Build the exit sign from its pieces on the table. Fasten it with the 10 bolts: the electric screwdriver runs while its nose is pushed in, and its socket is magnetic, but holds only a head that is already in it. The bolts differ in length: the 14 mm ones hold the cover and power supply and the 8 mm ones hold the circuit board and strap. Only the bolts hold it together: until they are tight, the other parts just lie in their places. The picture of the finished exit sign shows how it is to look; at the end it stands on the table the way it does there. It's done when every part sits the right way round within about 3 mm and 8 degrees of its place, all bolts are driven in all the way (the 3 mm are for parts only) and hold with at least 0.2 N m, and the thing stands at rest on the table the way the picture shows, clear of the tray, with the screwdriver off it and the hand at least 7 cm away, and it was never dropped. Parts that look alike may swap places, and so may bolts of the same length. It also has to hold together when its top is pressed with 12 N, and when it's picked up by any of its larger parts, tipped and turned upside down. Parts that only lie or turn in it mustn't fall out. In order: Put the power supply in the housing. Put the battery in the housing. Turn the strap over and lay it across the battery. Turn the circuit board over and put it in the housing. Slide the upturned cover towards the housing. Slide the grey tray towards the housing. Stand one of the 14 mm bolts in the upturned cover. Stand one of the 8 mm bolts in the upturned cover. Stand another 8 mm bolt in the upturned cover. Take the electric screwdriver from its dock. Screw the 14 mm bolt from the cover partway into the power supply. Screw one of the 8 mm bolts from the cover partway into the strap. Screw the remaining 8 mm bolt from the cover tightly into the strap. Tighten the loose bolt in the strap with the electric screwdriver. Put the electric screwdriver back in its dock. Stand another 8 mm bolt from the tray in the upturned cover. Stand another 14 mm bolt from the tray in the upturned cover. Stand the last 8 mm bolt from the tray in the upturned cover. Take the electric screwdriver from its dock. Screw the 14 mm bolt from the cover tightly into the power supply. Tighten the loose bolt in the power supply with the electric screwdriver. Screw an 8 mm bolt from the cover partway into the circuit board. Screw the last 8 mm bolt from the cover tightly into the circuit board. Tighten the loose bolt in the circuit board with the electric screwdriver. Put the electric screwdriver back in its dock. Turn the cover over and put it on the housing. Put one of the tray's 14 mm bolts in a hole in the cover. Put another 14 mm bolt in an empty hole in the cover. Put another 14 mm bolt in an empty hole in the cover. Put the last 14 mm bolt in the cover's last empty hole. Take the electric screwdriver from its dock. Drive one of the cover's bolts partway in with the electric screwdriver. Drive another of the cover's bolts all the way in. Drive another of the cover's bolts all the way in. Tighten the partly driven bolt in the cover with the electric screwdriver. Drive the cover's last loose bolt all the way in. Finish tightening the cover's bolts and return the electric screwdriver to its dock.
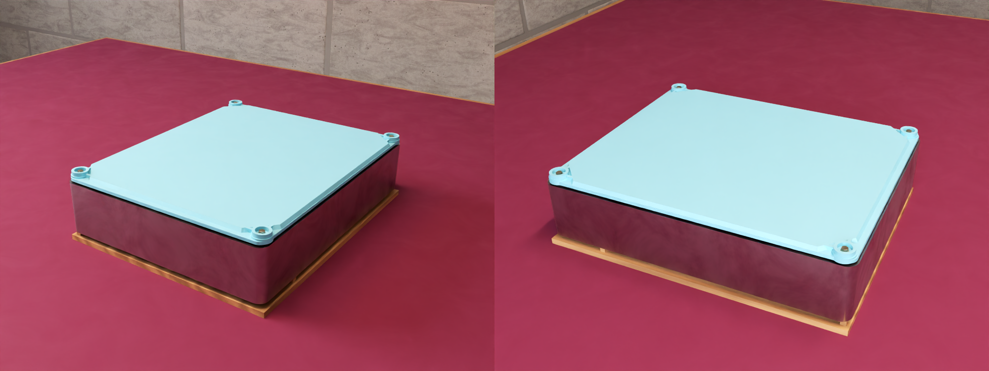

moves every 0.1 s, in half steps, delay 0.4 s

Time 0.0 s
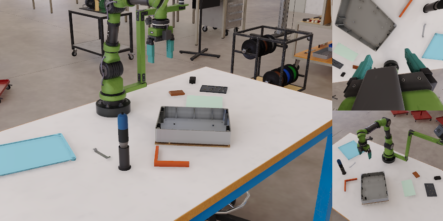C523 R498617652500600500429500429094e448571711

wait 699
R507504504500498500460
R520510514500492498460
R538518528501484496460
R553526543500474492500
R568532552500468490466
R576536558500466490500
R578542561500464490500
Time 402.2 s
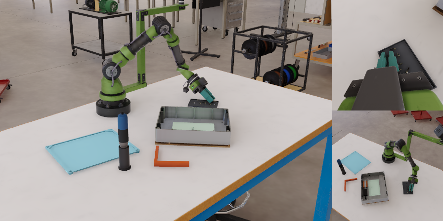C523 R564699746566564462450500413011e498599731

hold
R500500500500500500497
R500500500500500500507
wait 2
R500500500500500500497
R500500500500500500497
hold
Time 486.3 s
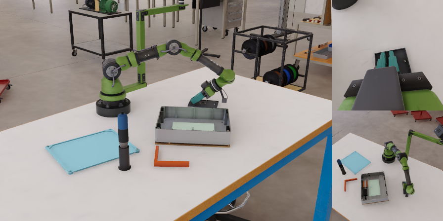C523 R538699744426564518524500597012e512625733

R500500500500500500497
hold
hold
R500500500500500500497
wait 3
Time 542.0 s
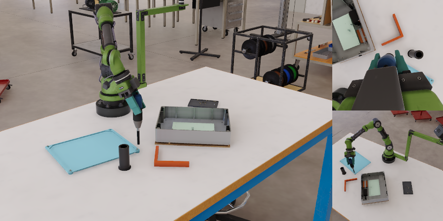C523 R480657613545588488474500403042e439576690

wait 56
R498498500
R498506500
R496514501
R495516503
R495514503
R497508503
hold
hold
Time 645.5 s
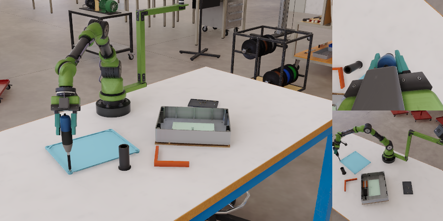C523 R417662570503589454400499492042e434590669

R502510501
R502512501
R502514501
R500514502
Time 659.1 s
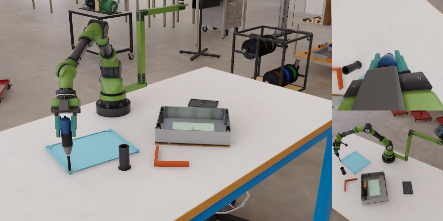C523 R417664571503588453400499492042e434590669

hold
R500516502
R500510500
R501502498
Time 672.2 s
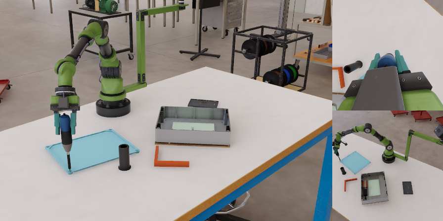C523 R417660571503589454400499492042e434589670

hold
hold
hold
hold
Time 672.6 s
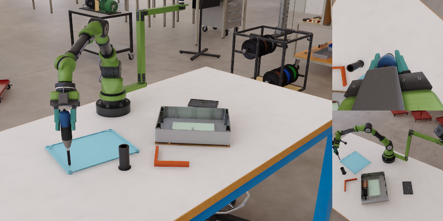C523 R417657571503589454400499492042e435589671

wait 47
R500496500
R500482500
R499462502
R498436500
R504418501
R533420511500498500500
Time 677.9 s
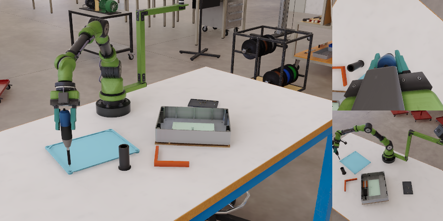C523 R417656571503589454400499492042e435589671

R565438522
R590466526500496500500
R603488527502496500500
R609496525502496500500
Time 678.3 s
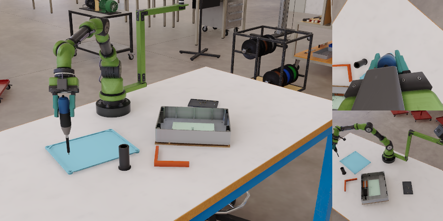C523 R420640572503589454400499491042e436586674

R607496526502496500500
R605496526502496500500
R603498527502496500500
R599500528502496500500
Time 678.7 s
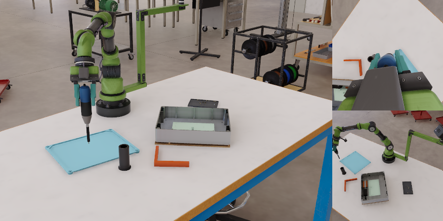C523 R441636577504589455401499489042e444582681

R600500530502496500500
R601498535502494500500
R603498543
R599498552500496500500
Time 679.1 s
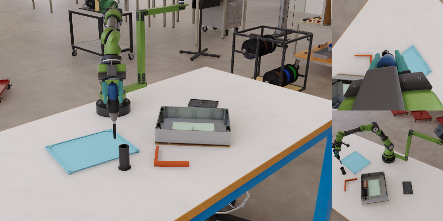C523 R463636583505590456401499486042e450580685

R594500558500496500500
R584500566500496500500
R577500574500494498500
R575498575498494499500
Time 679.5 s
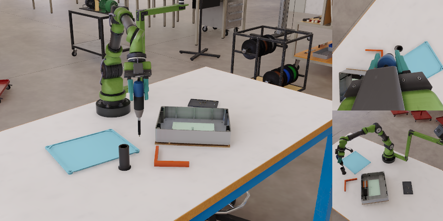C523 R486636592507590457402499483042e456579690

R575496575
R577496572500496500500
R578496570500494498500
R579498572498496499500
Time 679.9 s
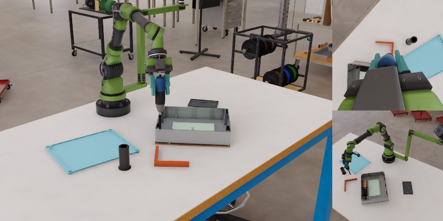C523 R503636607509589456402499479042e458576699

R577498572498496500500
R569506564500496500500
R553520549500496498500
R529540526
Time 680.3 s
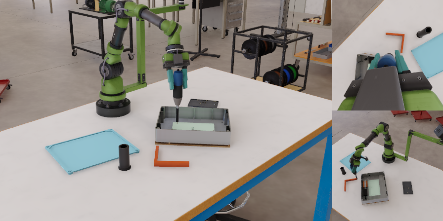C523 R520636623510589455403499476042e460575704

R511554510
R502560501
R502558500
R502546500
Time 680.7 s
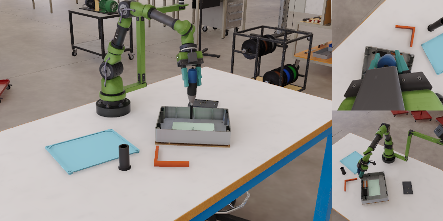C523 R532641633512588455403500474042e464576706

R500532502
R499516502
hold
hold
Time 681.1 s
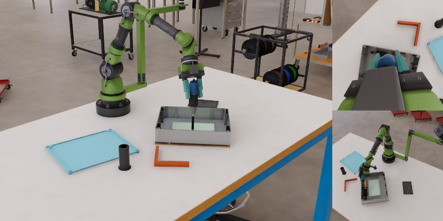C523 R532653633512588455403500474042e467577704

hold
hold
hold
R500498500
hold
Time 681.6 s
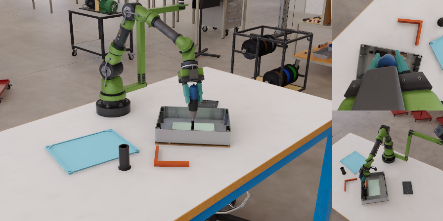C523 R532656634512588455403500474042e467578704

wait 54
R500502502
R500506502
R499508502
R499508504
R499508504
R499506502
R496504501
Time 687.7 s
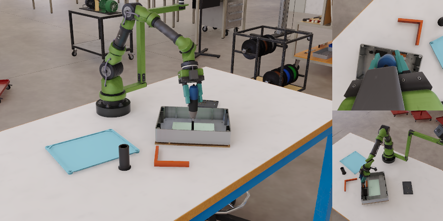C523 R532657634512588455403500474042e468578704

R498504500
R500502500
R500502502
R500502500
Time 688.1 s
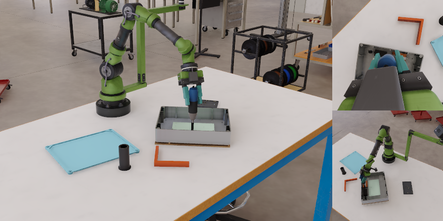C523 R532659634512588455404500474042e468578704

R500504500
R500504498
R500504500
R500498500
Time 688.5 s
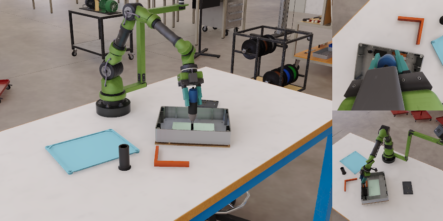C523 R532660634512588455404500474042e468578704

hold
hold
hold
hold
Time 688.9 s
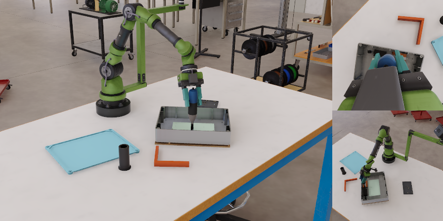C523 R532660634512588455404500474042e468578704

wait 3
R500500500
R500502502
R499504502
R499506502
R499508502
R499508502
R499510502
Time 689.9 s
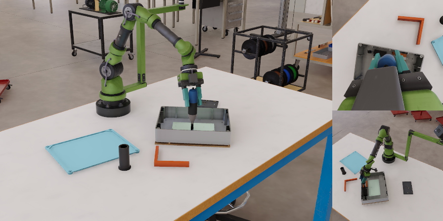C523 R532660634512588455404500474042e468578704

R499510502
R499510502
hold
hold
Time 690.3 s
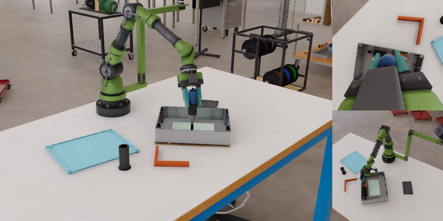C523 R532661635512588454404500474042e468578704

hold
hold
hold
hold
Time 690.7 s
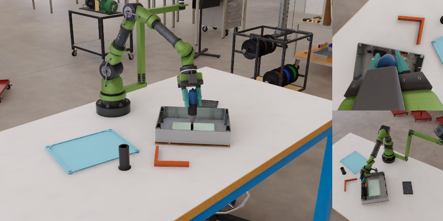C523 R532661635513588454404500474042e468578704

hold
hold
hold
hold
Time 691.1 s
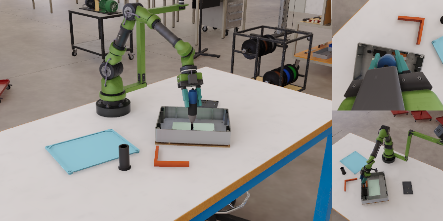C523 R532661635513588454404500474042e468578704

R498510500
hold
hold
R499510502
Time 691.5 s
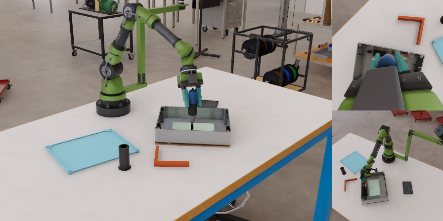C523 R532661635513588454404500474042e468578704

hold
hold
hold
R499508502
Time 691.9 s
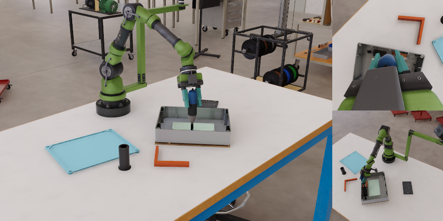C523 R532661635513588454404500474042e468578704

hold
hold
hold
R499510502
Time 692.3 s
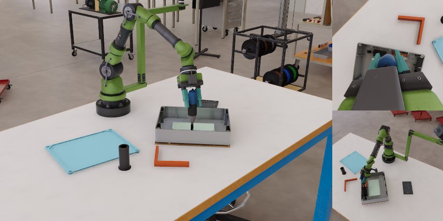C523 R532661635513588454404500474042e468578704

hold
hold
hold
hold
